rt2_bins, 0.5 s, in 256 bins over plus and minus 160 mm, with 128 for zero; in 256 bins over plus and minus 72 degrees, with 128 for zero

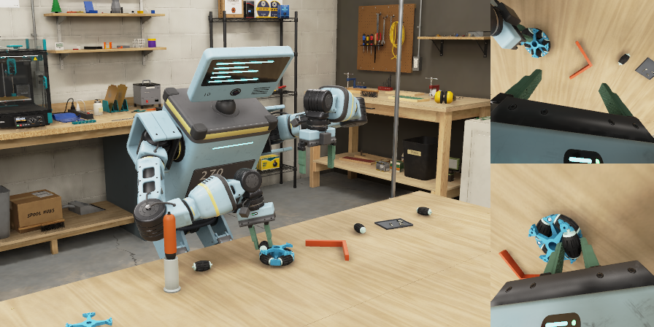R 450 -88 55, 17 15 -97, -67 -71 -23, 32. L 489 96 280, 0 0 -100, 0 100 0, 110. Base. Camera 1825 -1174 707, -78 58 -22, 60 80 -1

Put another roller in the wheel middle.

0 128 128 128 128 128 128 147 128 128 128 128 128 128 0 128 128 128
